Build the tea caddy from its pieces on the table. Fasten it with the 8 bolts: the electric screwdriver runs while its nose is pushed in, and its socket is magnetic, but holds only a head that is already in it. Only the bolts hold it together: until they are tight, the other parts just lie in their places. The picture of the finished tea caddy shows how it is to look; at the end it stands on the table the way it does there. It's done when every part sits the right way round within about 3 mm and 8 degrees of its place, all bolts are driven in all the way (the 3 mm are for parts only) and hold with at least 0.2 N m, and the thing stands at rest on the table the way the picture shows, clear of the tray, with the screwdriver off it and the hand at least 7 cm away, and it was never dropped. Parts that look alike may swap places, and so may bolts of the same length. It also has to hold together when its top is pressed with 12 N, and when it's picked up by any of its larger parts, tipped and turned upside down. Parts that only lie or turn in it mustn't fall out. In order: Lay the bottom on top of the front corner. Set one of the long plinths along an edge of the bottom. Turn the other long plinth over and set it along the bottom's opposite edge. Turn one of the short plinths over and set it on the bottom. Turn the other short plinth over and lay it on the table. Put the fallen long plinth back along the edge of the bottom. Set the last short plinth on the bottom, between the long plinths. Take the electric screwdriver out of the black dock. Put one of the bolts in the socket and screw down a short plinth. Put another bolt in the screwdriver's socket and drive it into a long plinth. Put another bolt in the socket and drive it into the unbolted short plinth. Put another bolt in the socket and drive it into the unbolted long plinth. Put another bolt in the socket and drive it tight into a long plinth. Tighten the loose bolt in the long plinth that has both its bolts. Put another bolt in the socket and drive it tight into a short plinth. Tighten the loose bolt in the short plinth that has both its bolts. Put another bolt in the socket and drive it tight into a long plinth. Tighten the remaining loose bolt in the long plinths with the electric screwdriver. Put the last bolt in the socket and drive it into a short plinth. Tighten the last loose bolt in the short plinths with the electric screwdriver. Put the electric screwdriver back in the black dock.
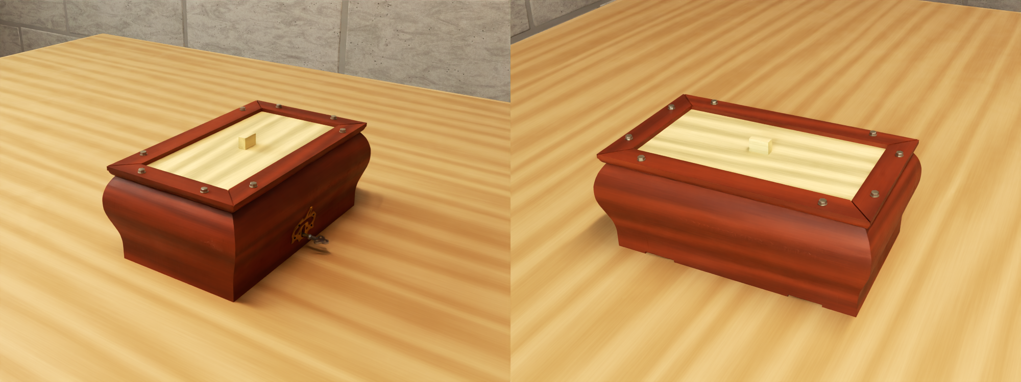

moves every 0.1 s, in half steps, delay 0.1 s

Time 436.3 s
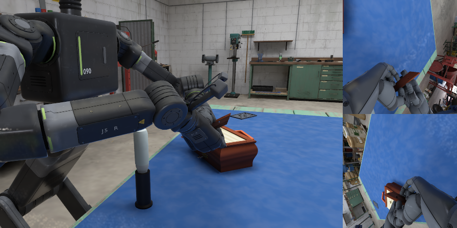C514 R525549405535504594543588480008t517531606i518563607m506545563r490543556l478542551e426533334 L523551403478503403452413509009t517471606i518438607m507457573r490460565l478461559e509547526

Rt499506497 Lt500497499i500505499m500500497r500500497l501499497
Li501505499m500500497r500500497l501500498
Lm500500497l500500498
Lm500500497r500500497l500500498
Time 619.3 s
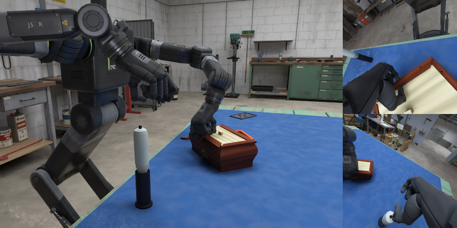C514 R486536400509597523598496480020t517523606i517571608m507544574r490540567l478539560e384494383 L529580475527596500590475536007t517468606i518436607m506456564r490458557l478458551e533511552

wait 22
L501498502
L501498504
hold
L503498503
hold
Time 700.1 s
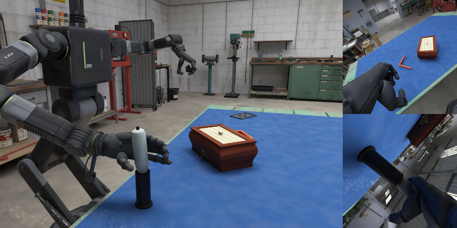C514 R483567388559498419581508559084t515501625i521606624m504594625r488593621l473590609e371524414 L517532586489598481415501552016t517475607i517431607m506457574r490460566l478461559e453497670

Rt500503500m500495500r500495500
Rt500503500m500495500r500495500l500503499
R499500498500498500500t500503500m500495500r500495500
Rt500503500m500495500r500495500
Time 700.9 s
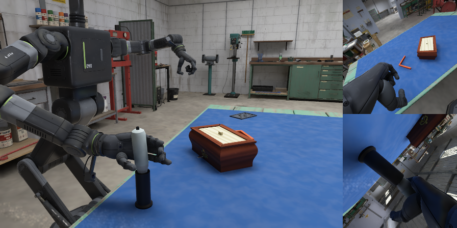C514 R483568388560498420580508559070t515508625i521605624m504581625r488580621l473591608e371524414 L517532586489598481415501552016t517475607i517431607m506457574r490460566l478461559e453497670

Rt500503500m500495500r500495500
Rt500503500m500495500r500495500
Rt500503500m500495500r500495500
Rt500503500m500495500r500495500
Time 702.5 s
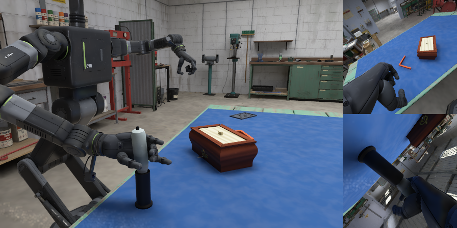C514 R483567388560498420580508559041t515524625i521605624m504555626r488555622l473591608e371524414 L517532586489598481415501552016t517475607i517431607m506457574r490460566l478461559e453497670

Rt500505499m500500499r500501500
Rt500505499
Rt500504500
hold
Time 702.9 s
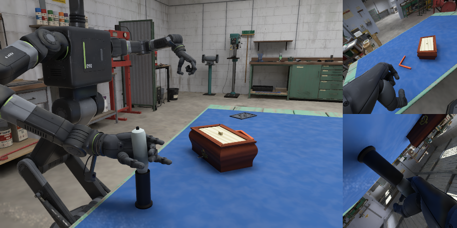C514 R483567388560498420580508559034t516530624i521605624m504554625r488555622l472591608e371524414 L517532586489598481415501552016t517475607i517431607m506457574r490460566l478461559e453497670

Rt499502500
Rt499503500
Rt500503500
Rt500503500
Rt500503500
Rt500503500
Rt500503500
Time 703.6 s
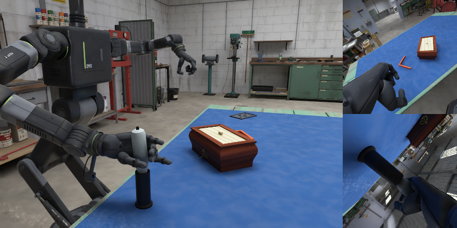C514 R483567388560498420580508559029t515536624i521605624m504554625r488555622l472591608e371524414 L517532586489598481415501552016t517475607i517431607m506457574r490460566l478461559e453497670

Rt500503500
Rt500503500
Rt500503500
Rt500503500
Rt500503500
Rt500501499i500494502r499511500l500499500
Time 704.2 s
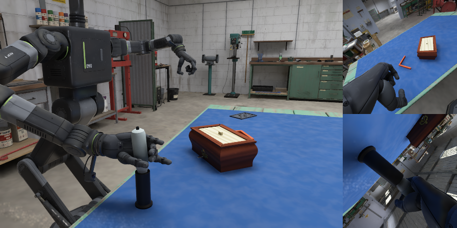C514 R483567388560498420580508559024t515541625i521605624m504554625r488555622l472591608e371524414 L517532586489598481415501552016t517475607i517431607m506457574r490460566l478461559e453497670

Rt501510496i500488503m500497499r500517500
Rt502520490i500483503m501494497l500499500
Rt504527485i499481502m501492496r500507500l500501500
Rt502520488l500501500
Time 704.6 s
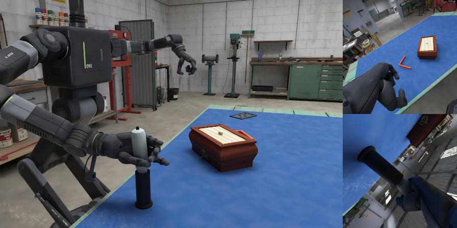C514 R484567388559498420580508559001t517555618i521591627m504551623r488571622l473587610e371524414 L517532586489598481415501552016t517475607i517431607m506457574r490460566l478461559e453497670

Rt501508495r500497499
Rt499501500l500499500
hold
Rt499503499l500501500
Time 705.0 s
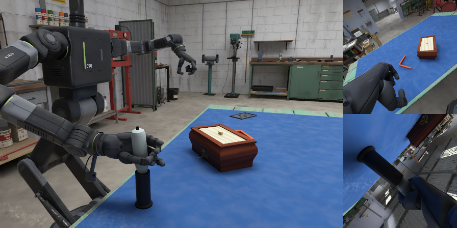C514 R484567388559498419580508559000t518563614i520583628m505547621r488569621l473587610e371524414 L517532586489598481415501552016t517475607i517431607m506457574r490460566l478461559e453497670

Rl499500500
Rt500504498l500499500
Ri501497500r500499500l500499500
hold
Rl500499500
Rm500498500
R498496501t500505498
R499490503
R500484504r500499500
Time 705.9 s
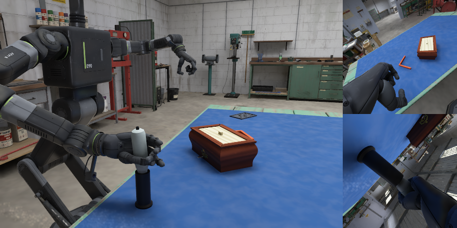C514 R484567388559498419580508559000t518562615i521582628m505546622r488568621l473586610e371524414 L517532586489598481415501552016t517475607i517431607m506457574r490460566l478461559e453497670

R501474504t500507496i500497499m500497499r500497500
R501466504
R503458501m500496499
R503454501t500513496i500494498m501492498r500498500
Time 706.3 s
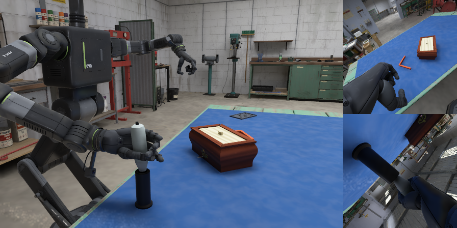C514 R483563389560498420580508559000t518563615i521580627m504546622r488565621l473586610e369521413 L517532586489598481415501553016t517475607i517431607m506457574r490460566l478461559e453497670

R501446504r500498500
R500440504t501515494i500497499m501492497r500498500
R501436504t501519490i500501500r500498500
R504434505t502521488r500498500
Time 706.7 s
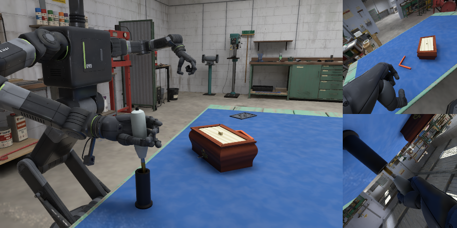C514 R483552389560498420580509559000t516558620i521576625m503546624r488563621l473586610e366515412 L517532586489598481415501553016t517475607i517431607m506457574r490460566l478461559e453497670

R506434504t504523487r500498500
R506434504r500497499
R504446505
R501462504504502499500i499496501
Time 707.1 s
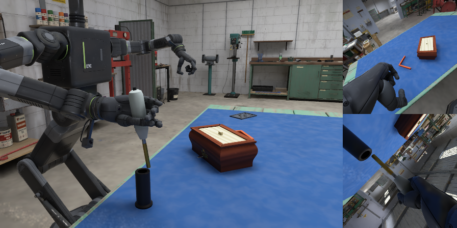C514 R484540389560498420580509560000t518560619i521580625m503546624r487562621l472586610e364510412 L517532586489598481415501552016t517475607i517431607m506457574r490460566l478461559e453497670

R500478500
R499490498t501521488
Ri500494500
Rt501522487
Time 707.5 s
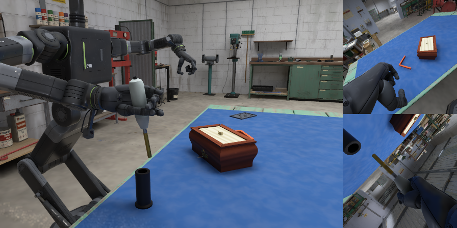C514 R484536390559498420580507559000t518559620i520581626m503546624r487561620l472586610e364509412 L517532586489598481415501552016t517475607i517431607m506457574r490460566l478461559e453497670

hold
Rt502523486i501495500
Rm503490495
hold
hold
Ri500495500
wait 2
R501496502501500502500
Rt501522486
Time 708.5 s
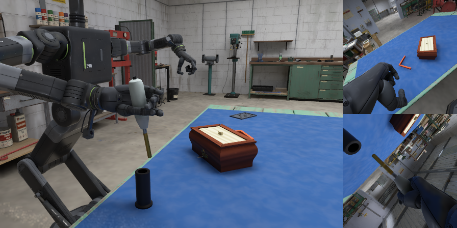C514 R484536389559498420580508559000t518561618i520580626m503546623r487561620l472586610e364509412 L517532586489598481415501553016t517475607i517431607m506457574r490460566l478461559e453497670

hold
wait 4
Rm502490495
hold
Rt502522486m502490495r500499500
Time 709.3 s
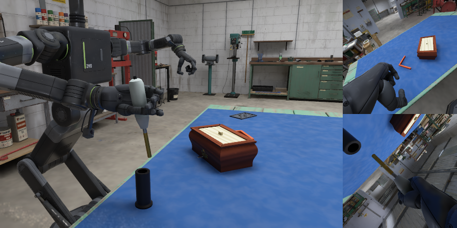C514 R484536390559498420580508559000t517562618i520579626m504546624r488560620l472586610e364509412 L517532586489598481415501552016t517475607i517431607m506457574r490460566l478461559e453497670

hold
Ri500496500
hold
hold
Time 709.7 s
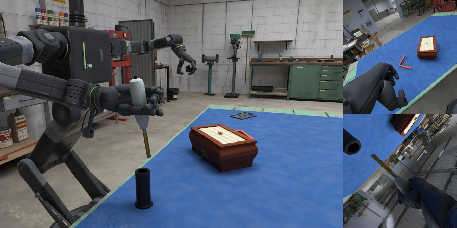C514 R484536390559498420580508559000t517563618i520579626m504545623r488560620l472586610e364509412 L517532586489598481415501552016t517475607i517431607m506457574r490460566l478461559e453497670

hold
hold
Rt501523485
hold
hold
Rt502523485
hold
Rm502489494
hold
Rt502524484
hold
hold
hold
hold
hold
Rt503524483
hold
hold
hold
Ri500495500
hold
hold
hold
hold
hold
Rt502523484
Rm502489494
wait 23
R500490500
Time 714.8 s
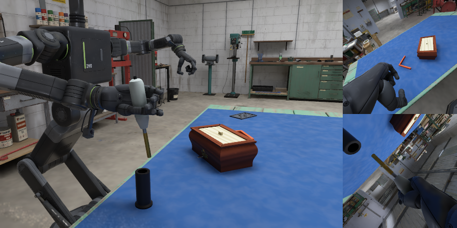C514 R484536390559498420580508559000t517564616i520579625m504545622r488560620l472586610e364509412 L517532586489598481415501552016t517475607i517431607m506457574r490460566l478461559e453497670

R500482504502498499500
R502472516502494499500
R505470530504490500500
R511470551506486500500
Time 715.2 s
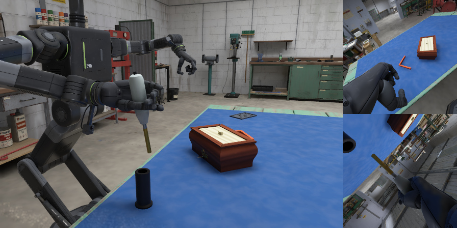C514 R485532393562499422578507562000t517564616i520579625m504545622r488560620l472586610e363508412 L517532586489598481415501552016t517475607i517431607m506457574r490460566l478461559e453497670

R518474568508480499500
R522480579508474499500
R524486581508472499500
R524490581510472498500
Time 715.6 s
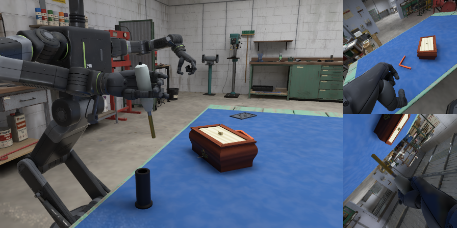C514 R490528408574502433567503574000t517564616i520579625m504545622r488560620l472586610e364508411 L517532586489598481415501552016t517475607i517431607m506457574r490460566l478461559e453497670

R523492583510472498500
R522492586510472498500
R520492586508472499500e525510497
R522492586508472499500
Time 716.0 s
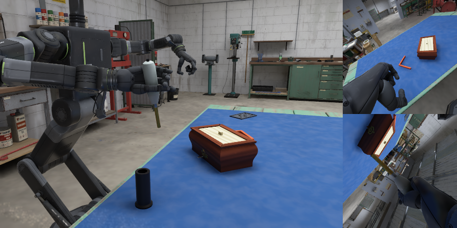C514 R495527426586504449551497586000t517564616i520579625m504545622r488560620l472586610e368511411 L517532586489598481415501553016t517475607i517431607m506457574r490460566l478461559e453497670

R525492582511472500500
R527494582511472500500
R524494581510472498500
R523496583510472498500
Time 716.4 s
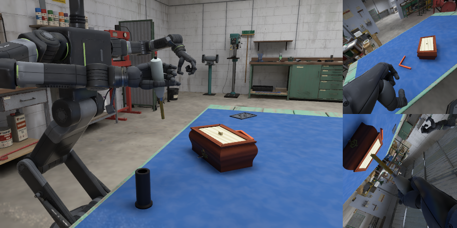C514 R501526443594506467534491594000t517564616i520579625m504545622r488560620l472586610e376516411 L517532586489598481415501552016t517475607i517431607m506457574r490460566l478461559e453498670

R524494581508472499500m502489494
R525490582508472499500
R525490582508472499500
R524492585511472500500m502489494
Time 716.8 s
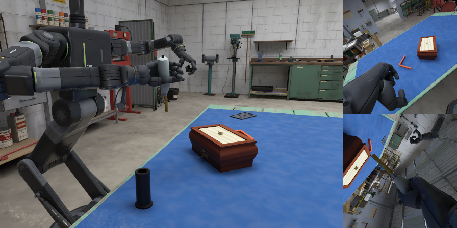C514 R507525461599506486515485598000t517564616i520579625m504544622r488560620l472586610e385522413 L517532586489598481415501552016t517475607i517431607m506457574r490460566l478461559e453498670

R525492582511472500500
R525490582510472498500
R525490582508472499500
R525490582508470499500t503523484
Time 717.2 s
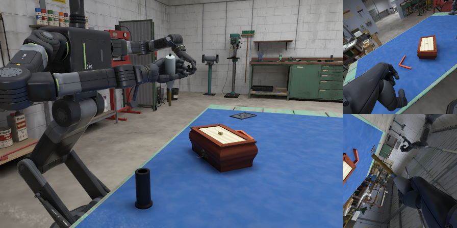C514 R513524479600505506495479598000t517564616i520579625m504544622r488560620l472586610e398528417 L517532586489598481415501552016t517475607i517431607m506457574r490460566l478461559e453498670

R526490580508472499500e562530534
R524490574508474499500
R519492568508478499500
R512494549506484500500
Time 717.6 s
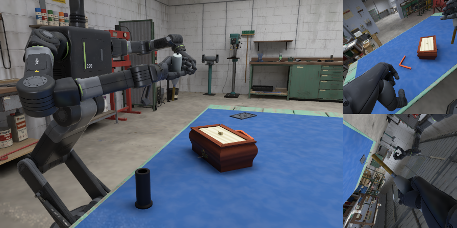C514 R518523496597503525477474594000t518564616i520579625m504544622r488560620l472586610e410534424 L517532586489598481415501552016t517475607i517431607m506457574r490460566l478461559e453497670

R508494531504490500500
R502494516503494501500
R500496504501496502500
R497498499
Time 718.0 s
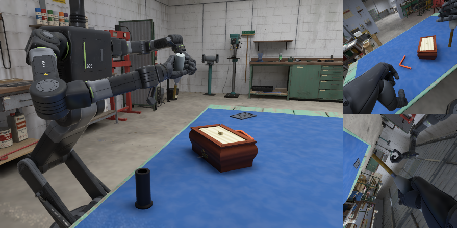C514 R519522501595502530472472592000t518564616i520579625m504544622r488560620l472586610e413536426 L517532586489598481415501552016t517475607i517431607m506457574r490460566l478461559e453497670

hold
hold
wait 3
B503504500
B509512500
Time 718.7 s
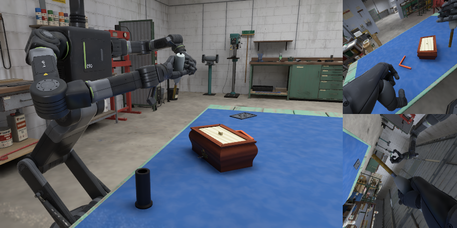C514 R519522501595502530472472592000t518564616i520579625m504544622r488560620l472586610e414535427 L517532586489598481415501552016t517475607i517431607m506457574r490460566l478461559e454497671

R503498501499500503500 B516521500
R508500505 B522529500
B527535500
B531541500
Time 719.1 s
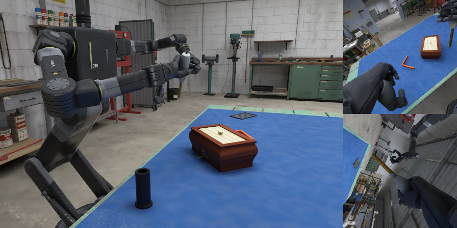C514 R530522507595503530472472592000t518564616i520579625m504544622r488560620l472586610e426535434 L527532593489598481415501552016t517475607i517431607m506457574r490460566l478461559e466497678

B535547500
B538550500
B541553500
Rm501490495 B541554500
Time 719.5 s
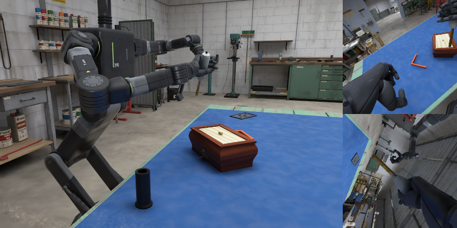C514 R552522521595503530472473592000t518564616i520579625m504544622r488560620l472586610e449535448 L549532606489598481415501552016t517475607i517431607m506457574r490460566l478461559e489497693

B540553500
B538551500
B537549500
B533545500
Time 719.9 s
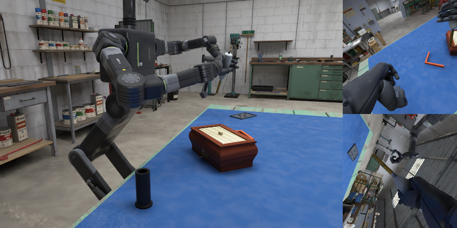C514 R577522536595503530472473592000t518564617i520579625m505544622r488560620l472586610e473535463 L574532622489597481415501552016t517475607i517431607m506457574r490460566l478461559e513497707

B529538500
B524531500
B518524500
B512516500
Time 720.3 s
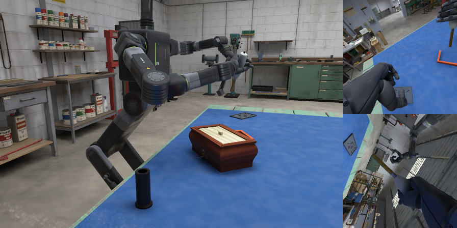C514 R593523547595503530472473592000t518564617i520579625m505544622r488560620l472586610e487535472 L591532632489597481415501553016t517475607i517431607m506457574r490460566l478461559e528497717

hold
hold
hold
hold
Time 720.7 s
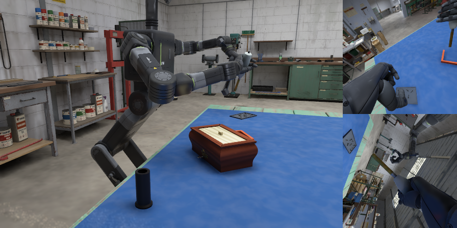C514 R596522548595503530472472592000t518564617i520579625m505544622r488560620l472586610e489535473 L593532633489598481415501553016t517475607i517431607m506457574r490460566l478461559e530497718

hold
hold
hold
Rt501523484
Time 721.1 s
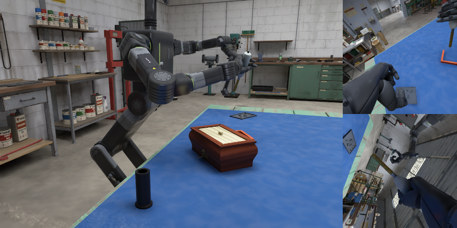C514 R596522548595503530472473592000t518564617i520579625m505544622r488560620l472586610e490535473 L594532634489597481415501552016t517475607i517431607m506457574r490460566l478461559e529497718

hold
hold
hold
hold
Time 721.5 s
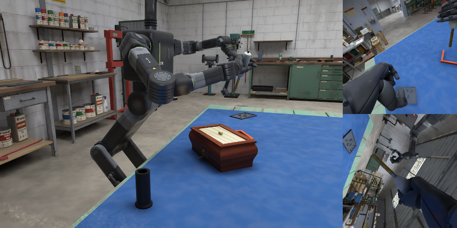C514 R596522548595503530472473592000t518564617i520579625m505544622r488560620l472586610e490535473 L593532634489598481415501553016t517475607i517431607m506457574r490460566l478461559e530497718

Ri501496501
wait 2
Ri500494500
hold
L500500500t501495500i501504500
L504508505500498500500i501505500
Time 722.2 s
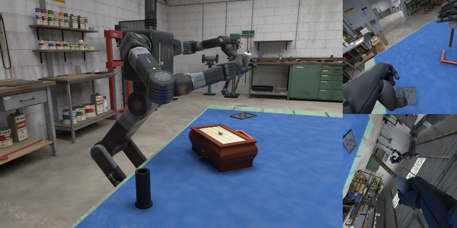C514 R596522548595503530472473592000t518564617i521580626m505544622r488560620l472586610e490535473 L593532634489598481415501552016t517475607i517431607m506457574r490460566l478461559e529497718

L511522511498498501500
L519540521496496501500i500505501
L526558529496494501500t500499500
L531572537496492501500t500498500i500503500
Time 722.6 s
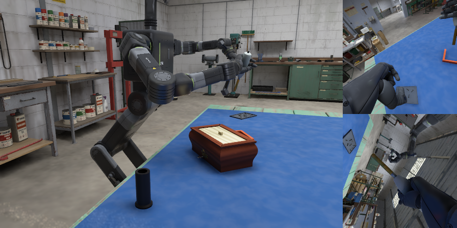C514 R596522548595503530472473592000t518564617i521580626m505544622r488560620l472586610e490535473 L597538637488597479414501551008t518470607i518437608m506457574r490460566l478461559e528498718

L535582542494490502500t500497500
L535586542494490502500t500500499i501503499
L533586541494490502500t500498498i501505498m500500498r500499498l500500498
L531586542496490501500t500497498i501505498m500500497r500500497l501500497
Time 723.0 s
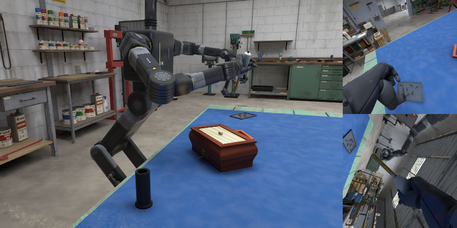C514 R596522548595503530472473592000t518564617i521580626m505544622r488560620l472586610e490535473 L604555645488596475411501545005t518468606i518440608m506457574r490460566l478461559e530499718

L531588542496492501500t500500501i500498501m500500501r500500501l500500501
L530588540496492501500t500500501i499496501r500500502l500500502
Rt502524484 L528582541496492501500
L525572538496492501500
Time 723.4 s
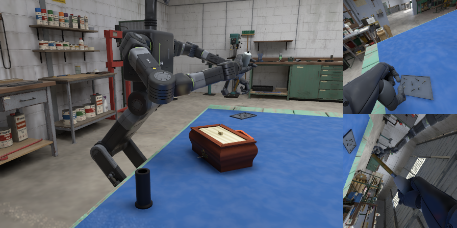C514 R596522548595503530472473592000t518564617i521580626m505544622r488560620l472586610e490535473 L611574654488595471408500540003t518467606i518440608m506457574r490460566l479461559e535502715

L522556530497494499500
L517540521497496499500
L509522512
L501506504500498500500
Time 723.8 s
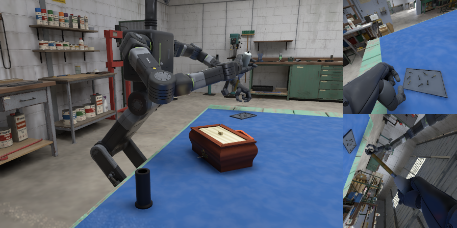C514 R596522548595503530472473592000t518563618i521580626m505544622r488560620l472586610e490535473 L615585660488594468407501537004t518466606i518439608m506457574r490460566l478461560e539505713

hold
L497496499
Rm501490495
hold
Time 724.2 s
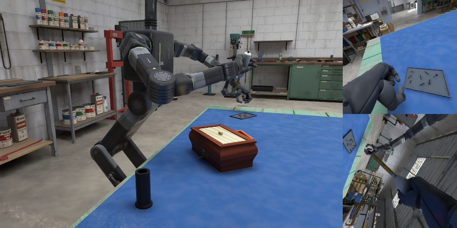C514 R596522548595503530472473592000t518563618i521580626m505544622r488560620l472586610e490535473 L616585660488594468407501536004t518466606i518439608m506457574r490460566l478461560e539505713

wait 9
L497498499
hold
hold
hold
hold
hold
Ri499495500
hold
hold
hold
hold
hold
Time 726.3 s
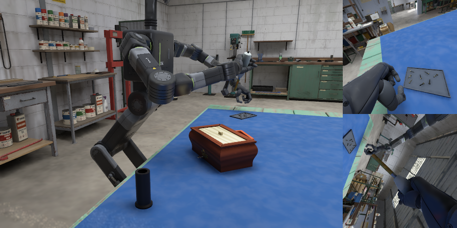C514 R596522548595503530472473592000t518563618i521580626m504544622r488560620l472586610e490535473 L616586660488594468407500536004t518466606i518439608m506457574r490460566l478461560e539505713

hold
Ri501494500
hold
hold
Ri500495500
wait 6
L496496495t500499500i500501500
L493496488502500499500t500497499i500503499m500500498r500500499l500500499
L486498475504500499500t500495498i501504498m500500497r500500497l501500497
L479504457506502498500t500501501i500500501m500500501r500500501l501500500
